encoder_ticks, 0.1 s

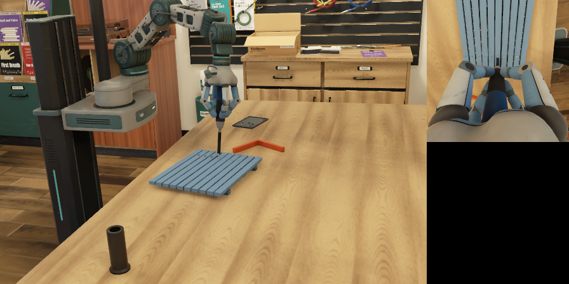R joints -86 108 45 66 22 66 -169, 502 -89 937, -3 -15 -99, -58 81 -11, 24, tips 0 -22 155, 20 0 155, 0 21 155, -21 0 155. Torso joints 589. Base. Camera 994 -1666 1400, -30 90 -32, 95 30 -5
1074,3281,2559,2797,2304,2798,124,24,0,-22,155,20,0,155,0,21,155,-21,0,155,589,0,0,2048

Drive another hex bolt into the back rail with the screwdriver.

1094,3328,2562,2780,2175,2830,172,10,-1,-3,146,-7,1,139,-6,-11,134,14,1,131,589,0,0,2048
